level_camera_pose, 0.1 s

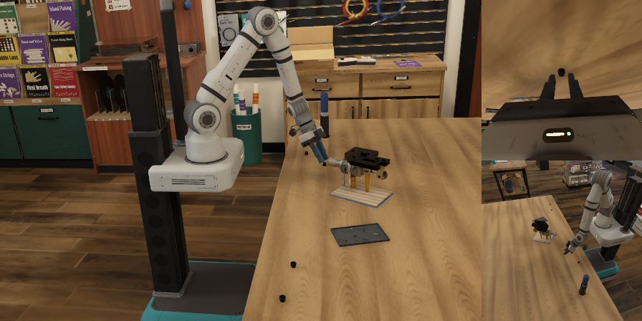R 274 728 1761, 38 87 -32, 64 0 77, 25. Base. Camera 758, -3 38 93, 100 7 0
R569682690538587468564500577025 B500500500

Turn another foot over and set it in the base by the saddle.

R569684690
